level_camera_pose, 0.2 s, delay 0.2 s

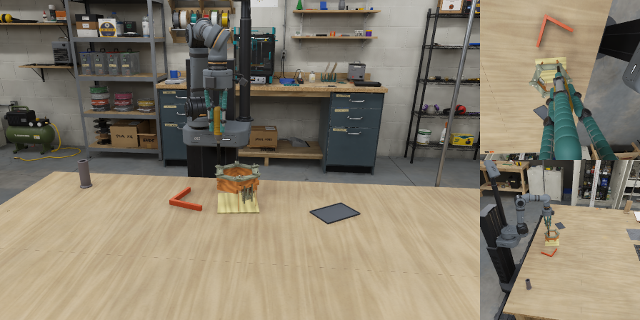R -76 314 1237, 0 100 -2, -67 1 75, 30. Base. Camera 595, 0 33 94, 100 0 0
R481578559500600498433501575030 B500500500

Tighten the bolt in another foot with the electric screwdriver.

R481580559499600498433501575020
